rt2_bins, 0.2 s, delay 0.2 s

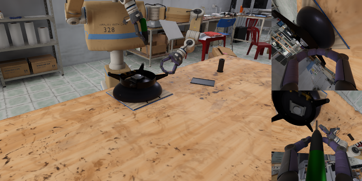R 373 96 312, 22 38 -90, -70 70 13, 26, tips 0 -22 146, 0 21 146. L 412 198 111, 18 -80 -56, 44 58 -68, 0, tips 0 7 130, 0 -6 131. Base. Camera 1480 -286 542, -86 25 -43, 28 96 0

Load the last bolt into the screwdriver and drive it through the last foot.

0 128 128 128 128 128 128 231 128 128 128 128 128 128 122 116 132 120 88 108 255 128 128 128 128 128 128 128 128 128
